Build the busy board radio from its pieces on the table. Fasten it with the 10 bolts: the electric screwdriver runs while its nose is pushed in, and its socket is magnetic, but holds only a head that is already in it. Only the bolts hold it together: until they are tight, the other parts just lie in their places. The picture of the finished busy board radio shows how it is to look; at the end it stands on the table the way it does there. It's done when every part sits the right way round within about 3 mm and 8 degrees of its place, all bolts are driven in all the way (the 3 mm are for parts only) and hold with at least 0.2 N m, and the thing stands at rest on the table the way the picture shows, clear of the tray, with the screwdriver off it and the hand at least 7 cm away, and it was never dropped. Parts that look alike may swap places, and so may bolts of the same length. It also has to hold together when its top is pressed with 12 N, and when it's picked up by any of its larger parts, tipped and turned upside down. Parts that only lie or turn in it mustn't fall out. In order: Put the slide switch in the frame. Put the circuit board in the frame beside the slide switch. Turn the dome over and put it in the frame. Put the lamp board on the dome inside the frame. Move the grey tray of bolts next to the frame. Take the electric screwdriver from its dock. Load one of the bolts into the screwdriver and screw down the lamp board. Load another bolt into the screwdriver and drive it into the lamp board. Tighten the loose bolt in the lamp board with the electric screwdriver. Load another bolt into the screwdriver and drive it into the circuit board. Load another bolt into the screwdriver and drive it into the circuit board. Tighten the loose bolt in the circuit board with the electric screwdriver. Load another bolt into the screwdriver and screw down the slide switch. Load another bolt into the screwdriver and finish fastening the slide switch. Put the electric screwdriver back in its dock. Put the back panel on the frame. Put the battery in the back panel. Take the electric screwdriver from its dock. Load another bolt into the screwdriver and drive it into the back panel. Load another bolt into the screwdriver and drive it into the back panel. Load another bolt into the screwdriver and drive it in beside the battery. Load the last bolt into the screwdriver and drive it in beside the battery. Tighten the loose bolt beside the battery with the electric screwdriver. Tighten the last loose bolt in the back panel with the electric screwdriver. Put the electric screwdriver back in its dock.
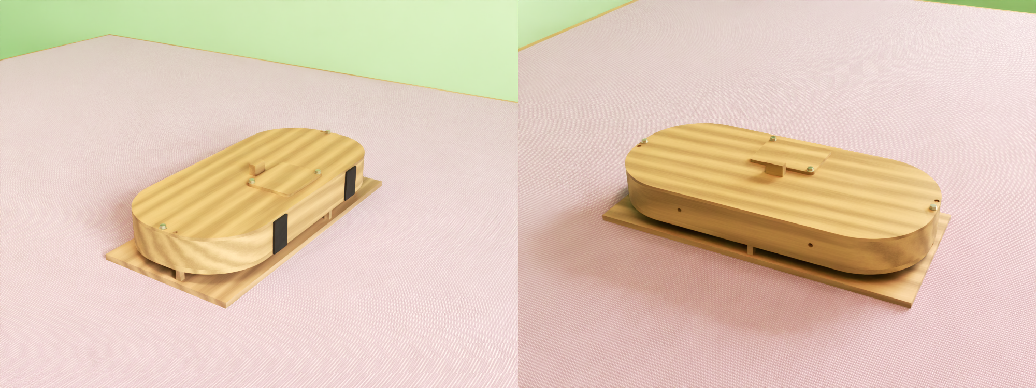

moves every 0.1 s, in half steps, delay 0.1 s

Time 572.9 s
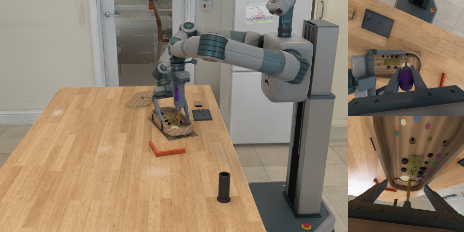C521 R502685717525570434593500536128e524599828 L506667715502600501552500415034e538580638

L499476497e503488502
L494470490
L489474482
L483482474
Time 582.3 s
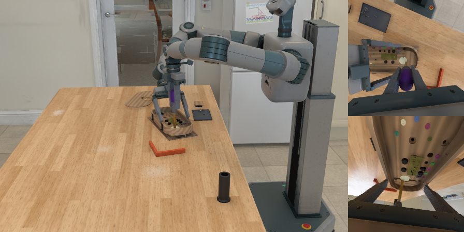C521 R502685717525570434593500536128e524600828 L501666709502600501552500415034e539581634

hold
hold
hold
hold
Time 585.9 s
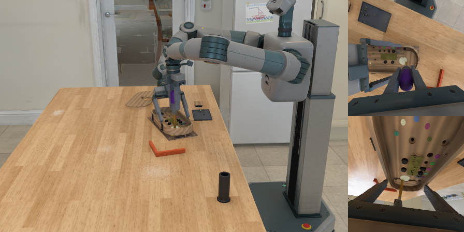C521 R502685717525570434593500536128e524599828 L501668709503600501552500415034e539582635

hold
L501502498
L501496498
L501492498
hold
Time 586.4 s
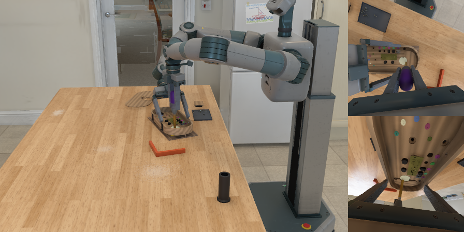C521 R502685717525570434593500536128e524599828 L501667709503600502552500415034e539582634

hold
hold
hold
hold
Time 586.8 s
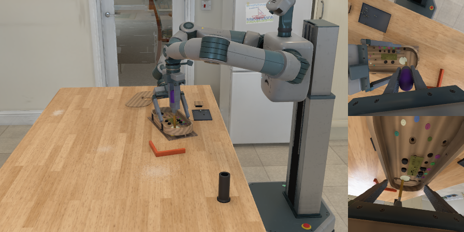C521 R502685717525570434593500536128e524599828 L501667709503600502552500415034e539581634

hold
hold
hold
hold
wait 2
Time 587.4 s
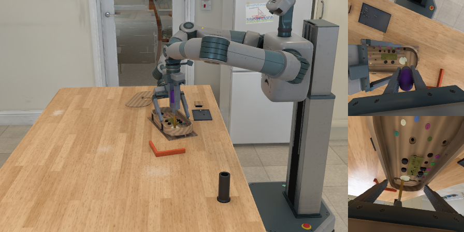C521 R502685717525570434593500536128e524599828 L501667709503600502552500415034e539581634

hold
hold
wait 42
L502496501
L502494501
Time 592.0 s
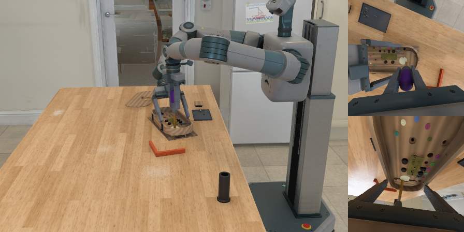C521 R502685717525570434593500536128e524599828 L501667709503600502552500415034e539581634

L502488501
L504478500
R502494501 L504464500
R502486504 L503450502
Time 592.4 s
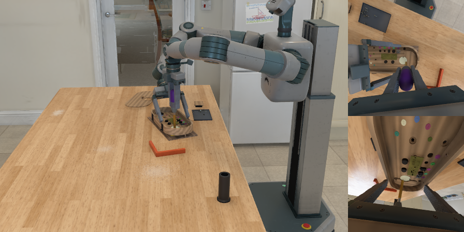C521 R502685717525570434593500536128e524599828 L501665709502600501552500415034e539581634

R500472509 L503440502
R496460516500500500479 L504426500e513466505
R492446526499498502500 L504420500
R489434535500496504478 L504420500
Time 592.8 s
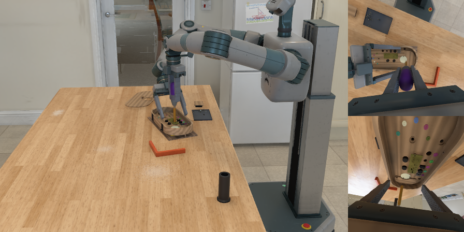C521 R501680719525570434593500536107e525597829 L501656709502600501552500415034e541577634

R490430545498488512500 L502430501
R495438550496476523494 L501448503
R504456550492458539500 L501466503
R513474546489440556495
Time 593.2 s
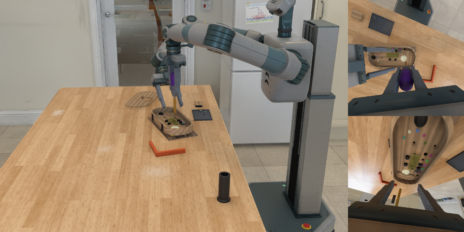C521 R499670726525571435590508543082e528592835 L502645709502600501552500415034e543571635

R521492544486424568500
R528504539484414576495
R529512537485406579500
R531514534487402580495
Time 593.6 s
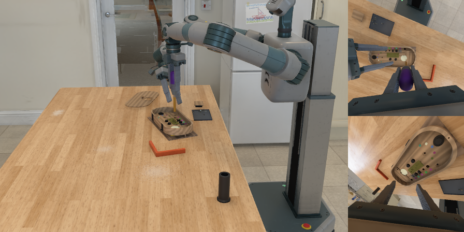C521 R503669733523576439554542573072e530592842 L501644709502600501552500415034e544571635

R531516534488400578500
R533514535489398576494e507520527
R531514534488396574500
R530514536489394572495
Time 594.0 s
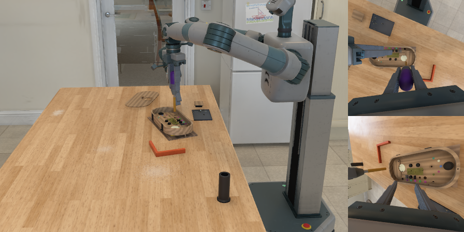C521 R507671739520582446485557581061e532595848 L501644709502600501552500415034e543571635

R530514536490394570500
R531514538491392568495e511518525
R534514538493390565500
R534514538494388563495
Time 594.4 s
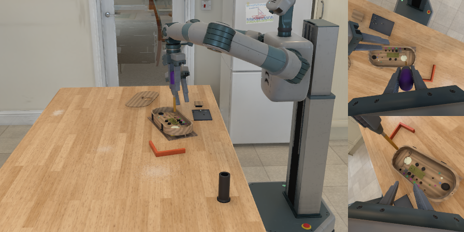C521 R512674745516587453423541549051e534599852 L501645709502600501552500415034e543570635

R533512535496388560500
R533512535497386558494e507514516
R533512535498384556500
R532514537500384553495
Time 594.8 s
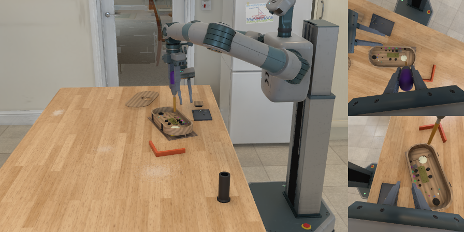C521 R517676750513591461401509489040e536601856 L501644709502600501552500415034e543571635

R530514536501382551500e506508513
R530514536502382549495
R532512537504380546500
R532512537505380544495e506504510
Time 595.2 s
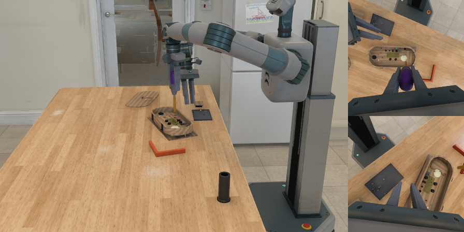C521 R522679756509594468430483430030e537602859 L501644709502600501552500415034e543571635

R531512538505378540500
R531512538506378538494
R531512538507376536500e505500507
R532512537508376534495
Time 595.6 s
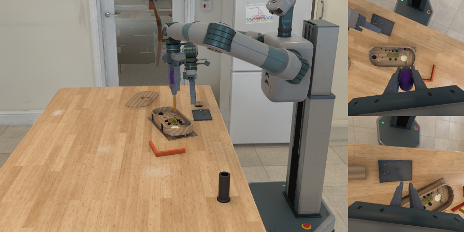C521 R527681763505597476496476403019e538603861 L501644709502600501552500415034e543570635

R532512537510376531500
R532512537511376529495e502496501
R530514536513380526500
R528516532512386523500
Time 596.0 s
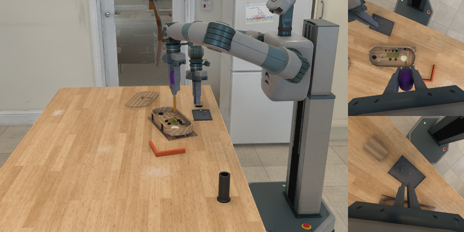C521 R532683769501599484563486424008e539603863 L501644709502600501552500415034e543570635

R524524527512404519500
R520532521511424513500
R513540514507450508500
R509544508504472505500
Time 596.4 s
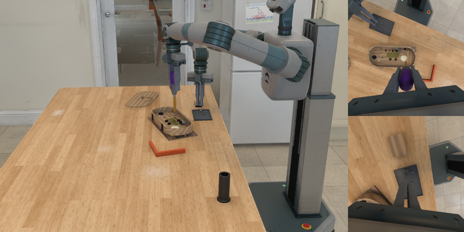C521 R536688773498599490594498466008e539603863 L501644709502600501552500415034e543569635

R504540505e498522496
R503532502
R502520501500498500500
hold
